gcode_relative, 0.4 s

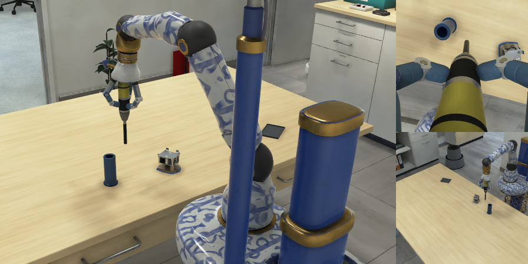R 546 90 262, 4 8 -100, -26 -96 -8, 29, tips 0 -23 132, 23 12 132, -16 9 132. Base. Camera -744 821 884, 70 -56 -43, -61 -79 3

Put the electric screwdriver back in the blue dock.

G91 G1 X-0.7 Y50.5 Z-3.8 A-0.2 B-0.2 C0.5 S14.0
